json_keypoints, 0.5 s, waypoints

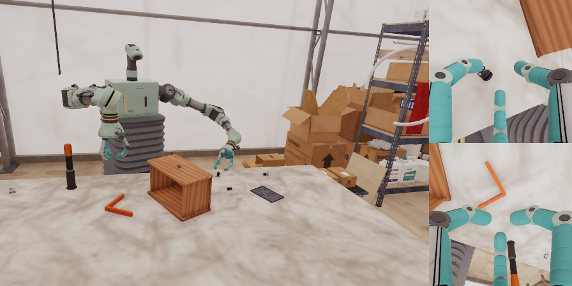R 633 -306 261, -1 0 -100, -36 -93 0, 28, tips 0 -22 133, 19 11 133, -19 11 133. L 510 333 58, 43 -75 -51, 16 -49 86, 51, tips 0 29 147, 30 -18 147, -30 -18 147. Base. Camera 1739 -617 705, -77 56 -31, 57 82 6
{"right": {"points": [633.5, -306.5, 381.5, 641.4, -283.8, 261.5, 623.8, -328.9, 261.5], "thumb": [0.0, -22.0, 132.7], "index": [19.4, 11.1, 132.7], "middle": [-19.3, 10.9, 132.9]}, "left": {"points": [458.9, 422.8, 119.2, 516.0, 315.8, 88.6, 504.4, 350.3, 27.9], "thumb": [0.0, 29.4, 146.6], "index": [30.3, -17.9, 147.1], "middle": [-30.4, -18.4, 147.1]}, "base": [0.0, 0.0, 0.000]}

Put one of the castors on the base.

{"right": {"points": [633.9, -306.7, 381.3, 641.6, -284.0, 261.2, 624.1, -328.8, 261.3], "thumb": [0.0, -22.4, 132.7], "index": [19.0, 11.4, 132.4], "middle": [-19.2, 11.6, 132.9]}, "left": {"points": [487.0, 373.7, 165.1, 510.0, 300.7, 68.7, 517.9, 351.0, 48.1], "thumb": [0.0, 21.1, 145.0], "index": [23.3, -13.2, 144.4], "middle": [-24.0, -13.5, 144.5]}}
